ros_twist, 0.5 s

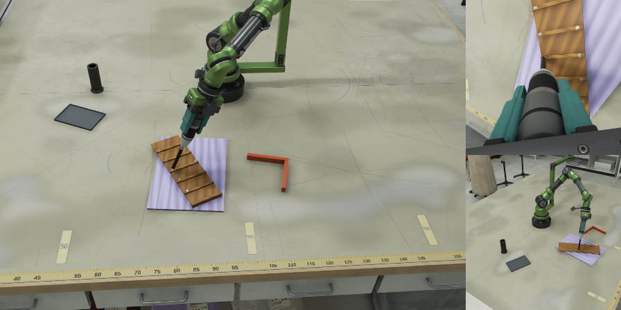R 422 -114 172, 12 -39 -91, -40 82 -40, 37. Camera 1506 -97 1079, -73 7 -68, 8 100 2

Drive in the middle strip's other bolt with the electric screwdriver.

twist: {linear: {x: -0.004, y: 0.007, z: 0.034}, angular: {x: 0.49, y: 0.15, z: 0.00}}
gripper: {position: 0.000}
